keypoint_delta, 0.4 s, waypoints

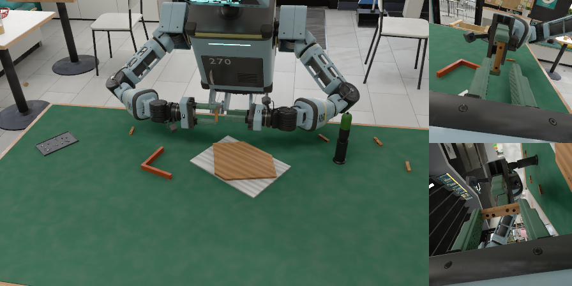R -32 818 1308, 98 0 -19, 0 100 0, 51. L 24 817 1302, -98 -1 18, 18 2 98, 27. Base. Camera 1752, -2 59 81, 100 4 0

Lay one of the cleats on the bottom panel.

R500500500500511500500489500 L463499503500503501500505501 B500500500
